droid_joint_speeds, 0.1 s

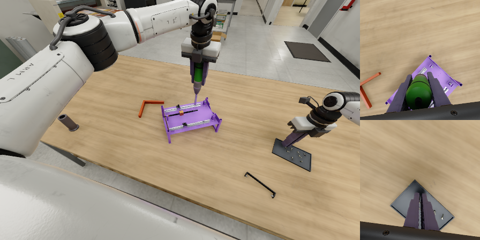R joints 76 40 -87 56 84 -79 -1, 581 -358 24, 0 0 -100, 31 -95 0, 5. L joints 99 13 -91 53 -91 86 -144, 644 103 227, 20 -2 -98, -9 -100 0, 37. Torso joints 337. Base. Head 18 50. Camera 144 24 542, 61 20 -76, 32 -95 0

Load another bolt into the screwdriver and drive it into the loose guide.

[-0.03, -0.02, 0.00, -0.03, -0.01, 0.03, -0.01, 0.94, -0.02, 0.03, -0.01, 0.09, -0.01, -0.02, 0.06, 1.00, 0.000, 0.000, 0.000, 0.00, 0.00, 0.00]
